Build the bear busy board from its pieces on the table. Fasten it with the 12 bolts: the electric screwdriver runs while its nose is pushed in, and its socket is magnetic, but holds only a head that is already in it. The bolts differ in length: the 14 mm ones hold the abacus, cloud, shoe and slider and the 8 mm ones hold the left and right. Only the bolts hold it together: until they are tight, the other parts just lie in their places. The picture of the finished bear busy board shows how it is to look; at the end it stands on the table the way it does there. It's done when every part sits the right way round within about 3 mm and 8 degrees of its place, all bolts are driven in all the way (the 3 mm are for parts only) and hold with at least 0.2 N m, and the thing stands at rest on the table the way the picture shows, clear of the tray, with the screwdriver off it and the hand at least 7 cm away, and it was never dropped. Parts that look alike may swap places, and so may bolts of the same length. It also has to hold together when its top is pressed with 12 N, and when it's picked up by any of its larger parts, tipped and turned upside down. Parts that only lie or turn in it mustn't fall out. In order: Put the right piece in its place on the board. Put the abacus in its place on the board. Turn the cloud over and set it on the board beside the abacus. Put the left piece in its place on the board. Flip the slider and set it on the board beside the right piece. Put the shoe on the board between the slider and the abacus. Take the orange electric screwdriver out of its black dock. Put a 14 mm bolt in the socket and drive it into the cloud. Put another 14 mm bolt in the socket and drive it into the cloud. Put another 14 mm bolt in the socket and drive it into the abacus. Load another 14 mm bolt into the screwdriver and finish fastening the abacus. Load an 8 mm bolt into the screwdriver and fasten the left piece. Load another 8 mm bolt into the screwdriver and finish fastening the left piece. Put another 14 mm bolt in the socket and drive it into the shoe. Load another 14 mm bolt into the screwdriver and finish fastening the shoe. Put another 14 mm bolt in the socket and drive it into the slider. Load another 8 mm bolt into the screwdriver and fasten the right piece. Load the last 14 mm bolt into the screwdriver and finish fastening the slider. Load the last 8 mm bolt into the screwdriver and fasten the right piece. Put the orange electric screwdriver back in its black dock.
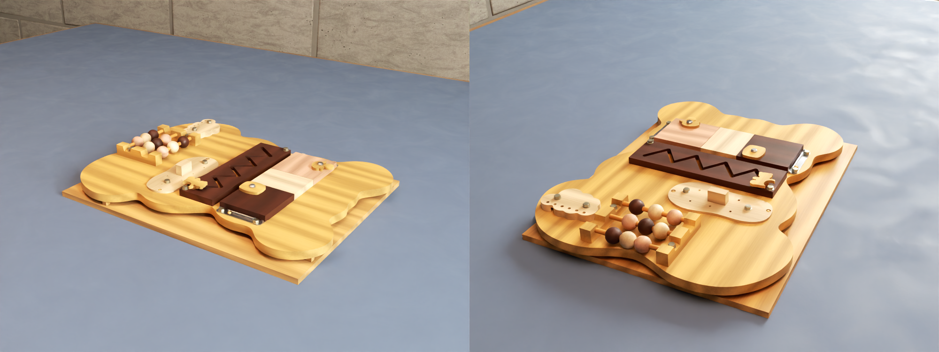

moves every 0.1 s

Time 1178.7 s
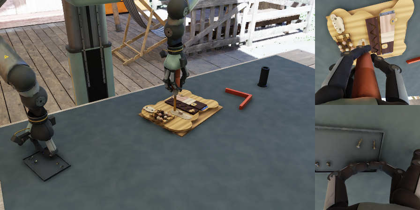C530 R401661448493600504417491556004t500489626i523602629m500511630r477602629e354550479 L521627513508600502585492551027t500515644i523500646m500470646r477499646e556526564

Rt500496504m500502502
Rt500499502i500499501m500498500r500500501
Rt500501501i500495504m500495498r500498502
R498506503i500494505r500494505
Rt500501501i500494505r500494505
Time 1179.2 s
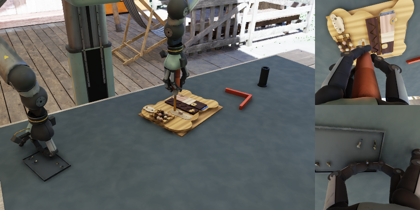C530 R401661448493600504417492556000t500490625i523599632m500507628r477600631e354550479 L521627513508600502585492551027t500515644i523500646m500470646r477499646e556526564

R497505503t500501501i500494505m500497499r500494505
Rt500501502i500494505r500494505
R497506503i500493505r500493505
Ri500493504r500493504
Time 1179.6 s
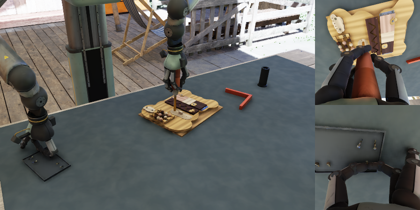C530 R401661448493600504417492556000t500491625i523592638m500507628r477593637e354550479 L521627513508600502585492551027t500515644i523500646m500470646r477499646e556526564

Ri500494504r500493504
Rt500501502i500493504r500493504
Ri500493504r500493504
Rr500493504
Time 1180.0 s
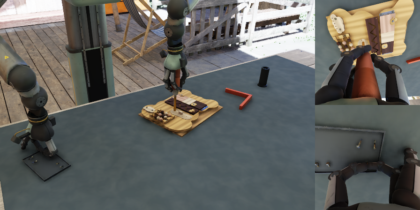C530 R401661448492600505417491556000t500491625i523589640m500507628r477588639e354550479 L521627513508600502585492551027t500515644i523500646m500470646r477499646e556526564

Ri500493504r500493504e501507503
Rr500493504
Ri500493504
R498503503r500493504
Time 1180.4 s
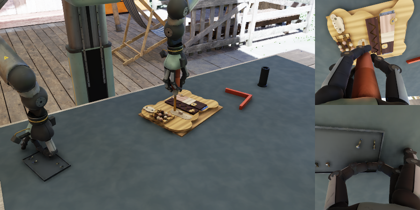C530 R401661448492600505417491556000t500491625i523588640m500507628r477587640e354551480 L521627513508600502585492551027t500515644i523500646m500470646r477499646e556526564

R497500503
R499496502t500501501i500494503m500497499r500493504
R500492501t500502500i500495503r500493504
R501486501i500495502m500497499
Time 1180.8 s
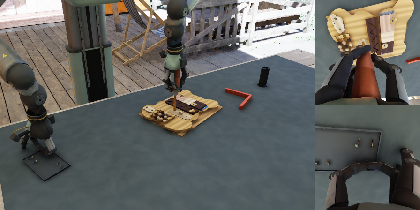C530 R400659449492600505417491556000t500491627i523582644m500506628r477580644e353550480 L521627513508600503585492551027t500515644i523500646m500470646r477499646e556526564

R500485501t500503499i500496502
R500490501i500498501m500496499
Ri500498501
hold
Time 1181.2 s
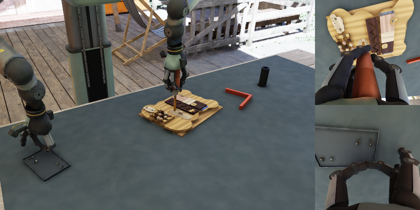C530 R400655449493600505417491556000t500491627i523578645m500506629r477578645e351548479 L521627513508600503585492551027t500515644i523500646m500470646r477499646e556526564

Rt500503499
Rm500495498
Rt500504498
hold
hold
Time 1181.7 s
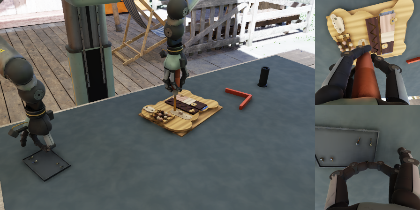C530 R400655449493600505417491556000t500492628i523578645m500506630r477578645e351548479 L521627513508600503585492551027t500515644i523500646m500470646r477499646e556526564

hold
hold
hold
hold
hold
hold
hold
hold
hold
hold
Rm500496498
hold
hold
hold
Rt500504497
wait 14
Rm500496499
hold
hold
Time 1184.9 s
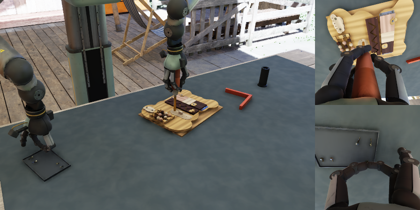C530 R400656449493600505417491556000t500492628i523578645m500506630r477578645e351548479 L521627513508600503585492551027t500515644i523500646m500470646r477499646e556526564

hold
hold
hold
hold
hold
hold
Rm500497499
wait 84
R500496501
R500486501
R500477501500503500500
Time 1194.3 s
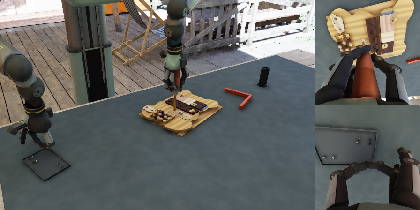C530 R400652449493600505418491556000t500492628i523578645m500506630r477578645e350547479 L521627513508600503585492551027t500515644i523500646m500470646r477499646e556526564

R502475501500508499500
R503479501501514498500e496488496 L500502502
R504484499502522497500 L500496502e499495498
R506489498502529497500 L501489502e500487497
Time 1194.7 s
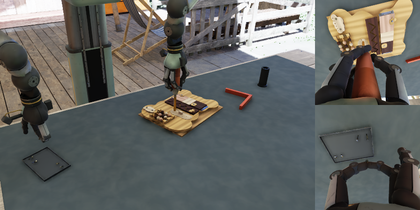C530 R402644448498600508435493576000t500492628i523578645m500506630r477578645e347542479 L521626513508600503585492551027t500515644i523500646m500470647r477499646e556525564

R505494498503533497500 L501482501e501480496
R505496499505535496500e498503501 L500473501i500500499e501473496
R505496498506536496500 L497466499500500501500e499466496
R506496498506536497500e501502501 L492466495499500503500e497466494
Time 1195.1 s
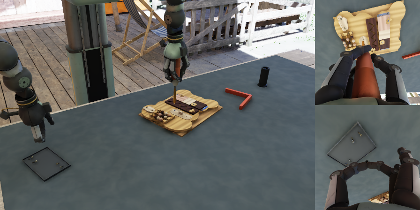C530 R404642447509599513483488598000t500492628i523578645m500506630r477578645e346542480 L520614512507600502586493551027t500515644i523500646m500470647r477499646e556513563

R507497498507535498500 L481477487497500505500
R506497498509535499500 L470487479495500508500
R507495496510536499500 L462491471494500510500i500500501e490502485
R506497499511536499500e502506502 L459496470494500510500
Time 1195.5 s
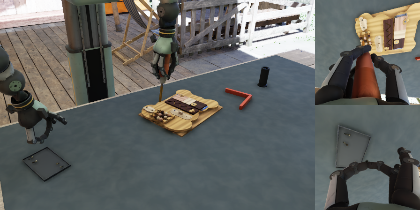C530 R408641445520596520535474590000t500492628i523578645m500506630r477578645e346544480 L506608501495600496586507551027t500515644i523500646m500470647r477499646e554509559

R505497499511534500500e500505500 L459497471493500510500
R504497500512534501500 L458499473493500511500
R505493498513535501500 L460496470492500511500
R506496501514534501500e504499498 L461498472493500511500
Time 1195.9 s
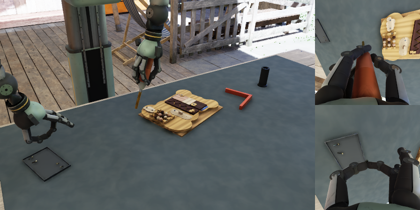C530 R410639445531592524574461554000t500492628i523578645m500506630r477578645e345546481 L487608488479597486583525550027t500515644i523500646m500470647r477499646e549515553

R506497499516534501500 L460498471493500511500
R505496497516533502500 L460500471493500511500
R506497498517532502500e509505497 L460501471493500511500
R506496499518531503500e509500495 L462499472493500511500
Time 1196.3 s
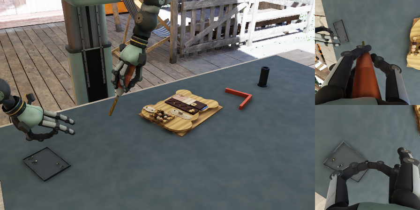C530 R412638443542586529590456501000t500492628i523578645m500506630r477578645e347546480 L469609475464590478577543547027t500515644i523500646m500470647r477499646e542522548

R507496499519531503500 L461498472492500511500
R507495500520530504500e510501496 L461498473493500511500
R505496501521529504500e510498495 L462496473493500511500
R505496499521529504500 L465495474494500509500
